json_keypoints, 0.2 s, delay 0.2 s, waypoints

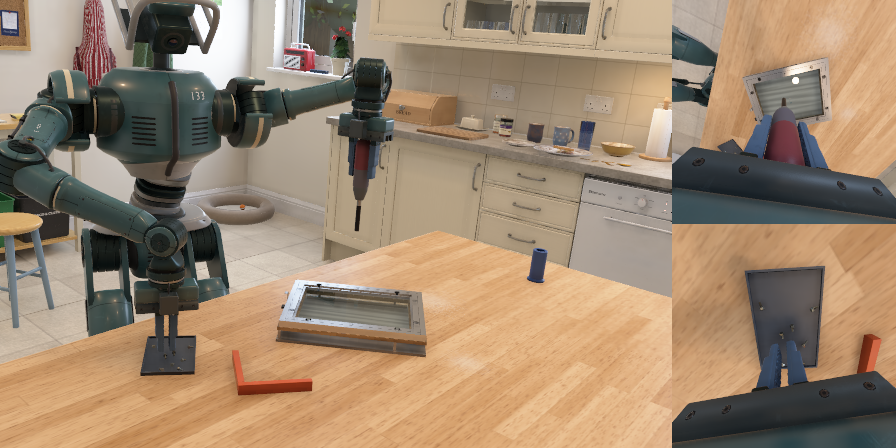R 513 -112 39, 0 0 -100, 14 99 0, 10. L 437 332 337, 0 0 -100, 86 52 0, 35. Base. Camera 1623 -395 614, -84 47 -28, 47 88 7
{"right": {"points": [512.8, -111.2, 158.8, 511.0, -126.3, 38.9, 515.0, -97.0, 38.8]}, "left": {"points": [437.2, 332.4, 456.6, 460.5, 346.3, 336.5, 413.4, 317.8, 336.6]}, "base": [0.0, 0.0, 0.000]}

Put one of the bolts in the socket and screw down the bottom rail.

{"right": {"points": [512.8, -111.2, 154.8, 510.7, -127.8, 34.9, 515.2, -95.5, 34.8]}, "left": {"points": [436.3, 331.6, 457.5, 445.4, 337.6, 337.6, 427.6, 326.9, 337.5]}, "base": [0.1, -0.3, 0.000]}
